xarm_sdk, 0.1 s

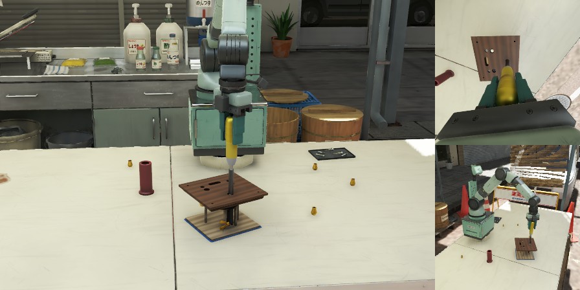R 526 -46 264, 1 0 -100, 82 57 0, 35. Camera 1838 -210 707, -94 9 -33, 9 100 1
arm.set_servo_cartesian([525.7, -46.4, 263.5, 179.9, 0.4, 125.1])
arm.set_gripper_position(315)

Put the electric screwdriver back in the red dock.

arm.set_servo_cartesian([525.9, -46.9, 264.9, 179.9, 0.4, 125.1])
arm.set_gripper_position(225)
